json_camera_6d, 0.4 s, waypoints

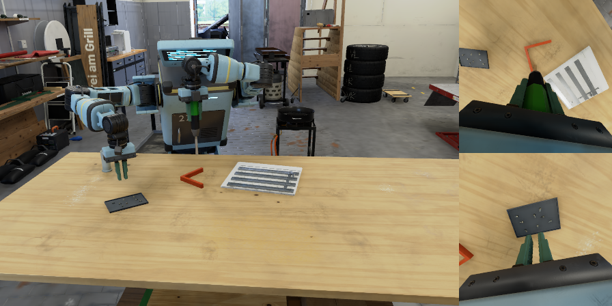R -408 88 1411, 2 93 35, -87 19 -46, 12. L -142 -145 1509, 3 93 36, 92 -16 35, 33. Base. Camera 681, -2 -94 -35
{"right": {"position": [-0.408, 0.088, 1.411], "rotation": [0.493, 0.299, -0.817, -0.870, 0.191, -0.455], "gripper": 0.012}, "left": {"position": [-0.142, -0.145, 1.509], "rotation": [-0.381, -0.320, 0.868, 0.924, -0.158, 0.347], "gripper": 0.033}, "base": [0.000, 0.000, 0.000]}

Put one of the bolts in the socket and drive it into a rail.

{"right": {"position": [-0.422, 0.117, 1.419], "rotation": [0.096, 0.351, -0.931, -0.995, 0.054, -0.082], "gripper": 0.012}, "left": {"position": [-0.142, -0.146, 1.509], "rotation": [-0.381, -0.320, 0.868, 0.924, -0.156, 0.348], "gripper": 0.000}, "base": [0.000, 0.000, 0.000]}
